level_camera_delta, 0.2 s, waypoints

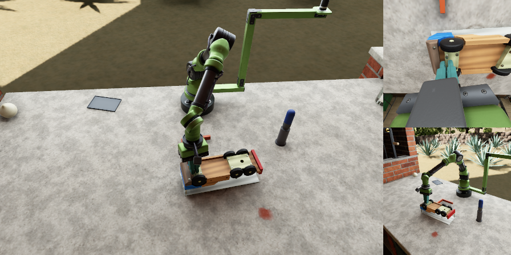R 14 820 592, 4 99 -11, 94 0 34, 7. Camera 1685, 0 71 70, 100 -1 0

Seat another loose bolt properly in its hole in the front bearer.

R500501502489501496493
